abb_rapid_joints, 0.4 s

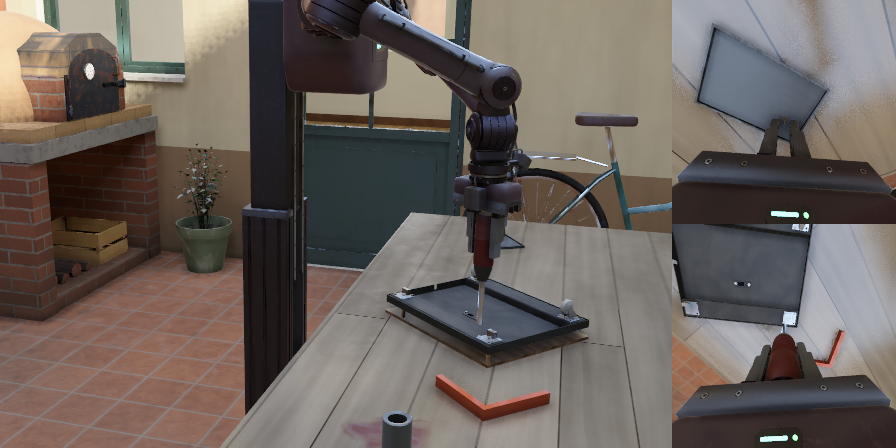R joints 96 73 -122 101 -64 -3 59, 416 -396 969, 1 1 -100, 85 -53 0, 35. L joints 39 62 -81 71 -47 -10 145, 388 445 775, 2 1 -100, -78 62 0, 15. Torso joints 876. Base. Camera 518 -1747 1367, -26 93 -26, 96 27 1
T_ROB_R: MoveAbsJ [96.3,72.6,-121.6,101.2,-64.0,-2.9,59.3], vmax, fine, tool0;
T_ROB_R: g_MoveTo 35.5;
T_ROB_L: MoveAbsJ [38.6,61.6,-80.7,70.8,-46.5,-10.1,145.1], vmax, fine, tool0;
T_ROB_L: g_MoveTo 14.8;
Set_torso [875.8];
Set_base [0.0,0.0,0.0];

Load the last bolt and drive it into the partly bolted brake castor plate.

T_ROB_R: MoveAbsJ [96.4,72.7,-121.5,101.3,-64.1,-2.9,59.3], vmax, fine, tool0;
T_ROB_R: g_MoveTo 0.4;
T_ROB_L: MoveAbsJ [38.6,61.4,-80.6,70.4,-46.6,-10.0,145.3], vmax, fine, tool0;
T_ROB_L: g_MoveTo 0.0;
